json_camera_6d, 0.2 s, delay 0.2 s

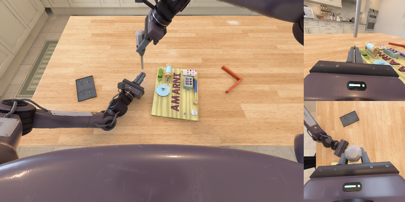R -48 -219 540, -57 39 73, 0 -88 47, 34. L -47 -131 692, 50 -77 40, 87 44 -23, 3. Base. Head 0 62. Camera 632, 0 -47 -89
{"right": {"position": [-0.048, -0.219, 0.540], "rotation": [-0.822, -0.263, -0.504, -0.003, -0.884, 0.467], "gripper": 0.034}, "left": {"position": [-0.047, -0.131, 0.692], "rotation": [-0.005, -0.460, -0.888, 0.867, 0.440, -0.233], "gripper": 0.003}, "base": [0.000, 0.000, 0.000], "head": [-0.001, 1.082]}

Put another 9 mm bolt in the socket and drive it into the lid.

{"right": {"position": [-0.047, -0.213, 0.553], "rotation": [-0.822, -0.263, -0.504, -0.003, -0.884, 0.467], "gripper": 0.000}, "left": {"position": [-0.047, -0.131, 0.692], "rotation": [-0.005, -0.460, -0.888, 0.867, 0.441, -0.233], "gripper": 0.005}, "base": [0.000, 0.000, 0.000], "head": [0.000, 1.080]}
